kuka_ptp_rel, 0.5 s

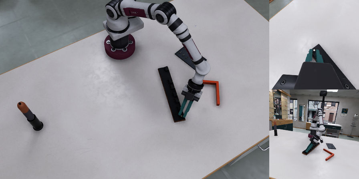R joints -20 58 78 -61 55 98, 526 49 38, 27 -47 -84, -87 -49 0, 11. Camera 888 -409 1184, -44 25 -86, 50 86 -1

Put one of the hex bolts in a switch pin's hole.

PTP_REL {A1 0.04, A2 -1.61, A3 0.64, A4 2.10, A5 0.37, A6 -2.20}
GRIP(12.2)
